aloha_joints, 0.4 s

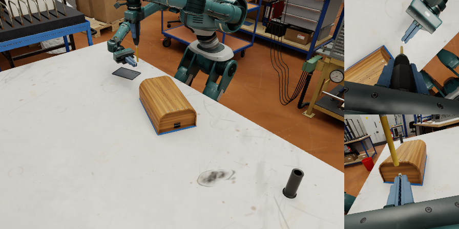R joints 39 47 -58 90 -39 53 -93, 453 -80 896, 1 98 -17, 100 -1 1, 2. L joints 110 4 -93 77 -70 93 6, 449 -51 1069, 0 0 -100, -92 -39 0, 31. Torso joints 376. Base. Camera 1225 1058 1586, -54 -59 -60, -74 67 1
[1.914, 0.065, -1.620, 1.336, -1.230, 1.625, 0.107, 0.28, 0.686, 0.818, -1.008, 1.571, -0.681, 0.930, -1.629, 0.02, 0.376, 0.000, 0.000, 0.000]

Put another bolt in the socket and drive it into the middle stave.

[1.915, 0.064, -1.620, 1.334, -1.229, 1.626, 0.107, 0.00, 0.694, 0.803, -1.013, 1.579, -0.682, 0.914, -1.605, 0.03, 0.376, 0.000, 0.000, 0.000]
